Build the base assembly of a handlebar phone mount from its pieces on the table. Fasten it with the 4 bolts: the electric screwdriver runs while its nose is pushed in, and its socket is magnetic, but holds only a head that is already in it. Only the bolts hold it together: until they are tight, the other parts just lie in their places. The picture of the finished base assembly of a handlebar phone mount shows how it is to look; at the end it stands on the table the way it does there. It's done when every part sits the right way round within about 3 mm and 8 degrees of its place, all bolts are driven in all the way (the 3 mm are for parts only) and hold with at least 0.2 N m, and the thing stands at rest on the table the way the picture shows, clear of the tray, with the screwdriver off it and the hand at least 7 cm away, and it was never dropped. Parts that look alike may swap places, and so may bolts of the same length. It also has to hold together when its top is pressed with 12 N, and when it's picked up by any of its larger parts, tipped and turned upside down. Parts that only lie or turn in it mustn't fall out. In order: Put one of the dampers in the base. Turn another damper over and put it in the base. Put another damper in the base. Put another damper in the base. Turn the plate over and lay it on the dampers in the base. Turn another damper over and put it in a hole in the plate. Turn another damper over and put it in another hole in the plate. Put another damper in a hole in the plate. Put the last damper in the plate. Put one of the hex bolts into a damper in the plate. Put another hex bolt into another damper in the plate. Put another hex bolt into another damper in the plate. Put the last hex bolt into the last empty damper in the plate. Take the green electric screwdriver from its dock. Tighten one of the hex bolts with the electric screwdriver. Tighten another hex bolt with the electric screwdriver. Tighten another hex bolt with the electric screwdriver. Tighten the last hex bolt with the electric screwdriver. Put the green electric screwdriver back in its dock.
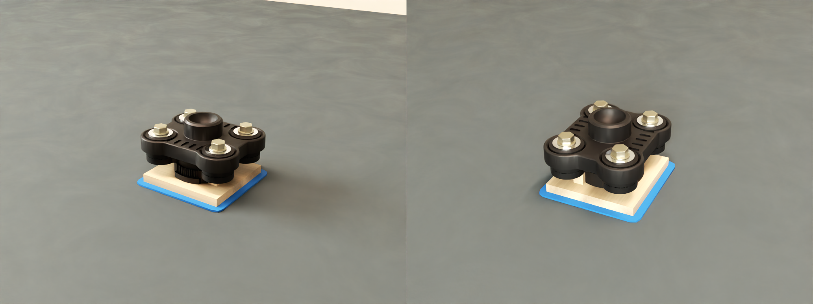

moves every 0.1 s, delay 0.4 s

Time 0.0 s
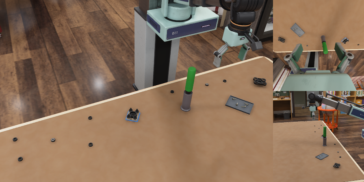C541 R577635442499600501408500461096e576588467

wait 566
R500498500
R500493500
R500484500
R500476500
R500469500e500468500
R500464500e500461501
R500461500e500458501
R500463500e500459501
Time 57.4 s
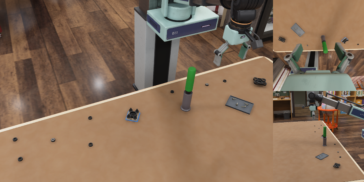C541 R577633442499600501408500461096e576586467

R500467500e500462501
R500472500e500467501
R500480500e500474501
R500489499e500483501
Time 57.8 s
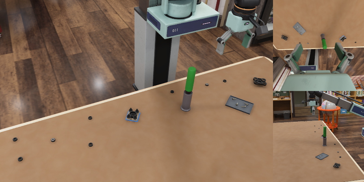C541 R577621442499600501408500461096e576575467

hold
hold
hold
hold
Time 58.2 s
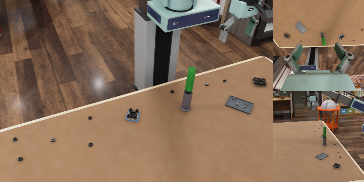C541 R577610442499600501408500461096e576564467

hold
hold
hold
hold
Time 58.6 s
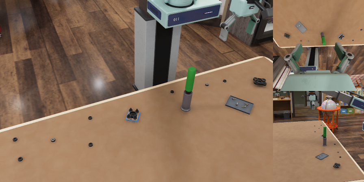C541 R577609442499600501408500461096e576563467

hold
hold
hold
hold
hold
hold
hold
hold
hold
hold
hold
hold
hold
hold
hold
hold
hold
hold
hold
hold
hold
hold
R500500500
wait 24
B500494500
B500481500
B500467500
B500455500
B500447500
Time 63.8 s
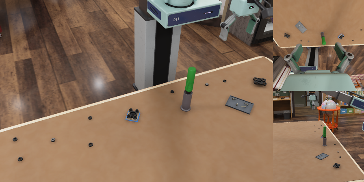C541 R577609442499600501408500461096e576563467

B499441500
B499439500
B500442500
B500448500
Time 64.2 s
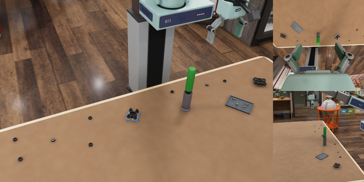C541 R563609436499600501408500461096e564563462

B500457500
B500468500
B500482500
hold
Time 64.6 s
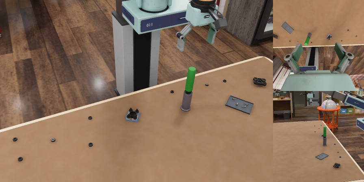C541 R538609425499600502408500461096e540563451

hold
hold
hold
hold
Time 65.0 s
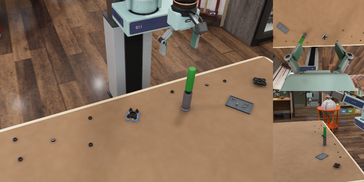C541 R527609421500600502408500461096e526563445

hold
hold
hold
hold
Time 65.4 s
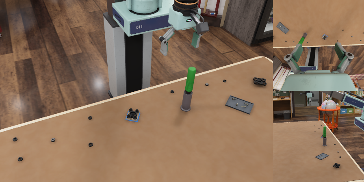C541 R528609421499600501408500461096e527563446

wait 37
R500500500500500500460
R502502502500500500460
R506506506500499500460
R513513515500498500500
R521522524500497500460
R528529533500496500475
R532534537500496500500
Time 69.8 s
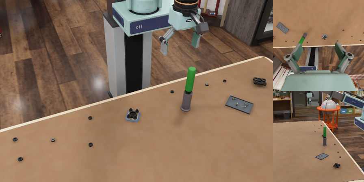C541 R528609421499600501408500461091e527563446

R534537540500495500500
R535537541500495500500
R535537541500495499500
R534537541500496499500
